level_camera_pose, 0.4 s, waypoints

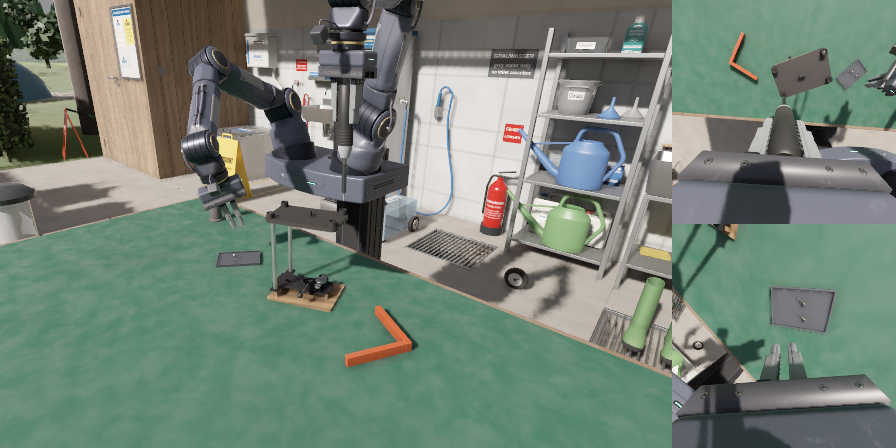R -258 404 1003, 28 94 19, -90 33 -28, 11. L 22 97 822, 0 100 1, -75 0 66, 33. Base. Camera 501, 1 37 93, 100 -3 0
R435601501528594519410533472011 L506524456500600501425500566033 B500500500

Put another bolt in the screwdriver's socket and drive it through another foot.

R436606497509599512433515427011 L505524456500600501425500566000
